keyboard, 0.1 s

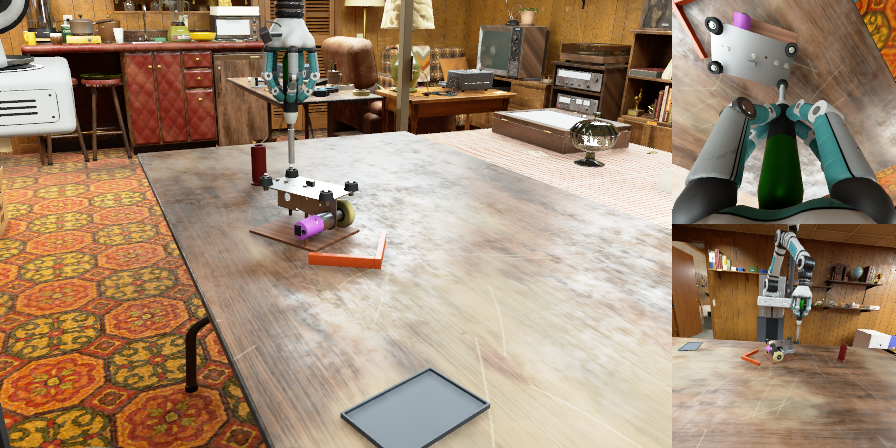R -96 167 1223, -2 100 -2, -23 2 97, 25, tips 0 -21 146, 17 -6 146, 11 15 146, -13 17 146, -22 -7 147. Base. Camera 437, 0 35 94, 100 0 0

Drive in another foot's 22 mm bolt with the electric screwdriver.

> f2 x15 little 0 1 -1
